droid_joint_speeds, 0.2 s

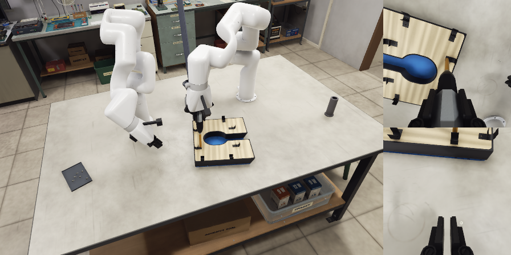R joints -44 -16 29 158 55 55 -136, 365 -299 97, 10 57 -82, 98 -18 -1, 8. L joints 37 18 15 93 -4 69 53, 419 -101 235, -1 -1 -100, 0 -100 1, 29. Camera 1276 -384 923, -74 21 -64, 32 95 -6

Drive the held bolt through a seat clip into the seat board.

[0.00, 0.00, 0.00, 0.00, 0.00, 0.00, 0.00, 0.90, 0.03, 0.01, 0.00, -0.03, -0.03, 0.02, 0.04, 1.00]
